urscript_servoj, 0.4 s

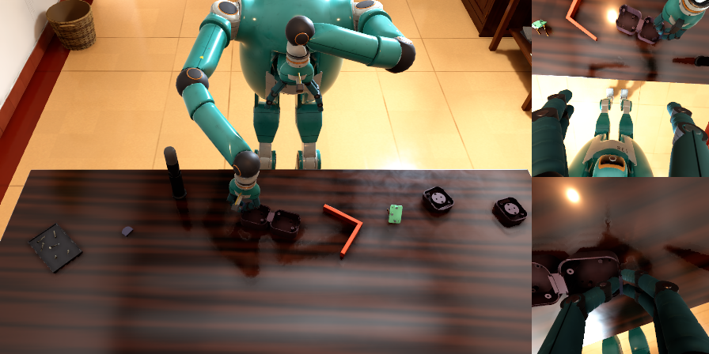R joints 105 41 -89 58 -81 85 -34, 604 -170 815, -13 -8 -99, -29 -95 11, 0, tips 0 -8 144, 12 9 146, -12 9 146. L joints 122 35 -58 89 -76 109 -5, 439 -20 1084, 0 0 -100, 0 -100 0, 126, tips 0 75 145, 12 -74 147, -12 -74 147. Torso joints 419. Base. Camera 1407 -114 1935, -64 1 -77, 1 100 1
servoj([1.8341, 0.7182, -1.5453, 1.0166, -1.4050, 1.4766, -0.5932]) # right
rq_move(255) # right
set_thumb([0.000, -0.008, 0.144]) # right
set_index([0.012, 0.009, 0.146]) # right
set_middle([-0.012, 0.009, 0.146]) # right
servoj([2.1249, 0.6179, -1.0047, 1.5570, -1.3315, 1.9091, -0.0857]) # left
rq_move(0) # left
set_thumb([0.000, 0.075, 0.145]) # left
set_index([0.012, -0.074, 0.147]) # left
set_middle([-0.012, -0.074, 0.147]) # left
set_torso([0.419])
set_base([0.000, 0.000, 0.0000])

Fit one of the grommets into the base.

servoj([1.8301, 0.7150, -1.5464, 1.0130, -1.4072, 1.4728, -0.5942]) # right
set_thumb([0.000, -0.003, 0.142]) # right
set_index([0.012, 0.003, 0.144]) # right
set_middle([-0.012, 0.004, 0.144]) # right
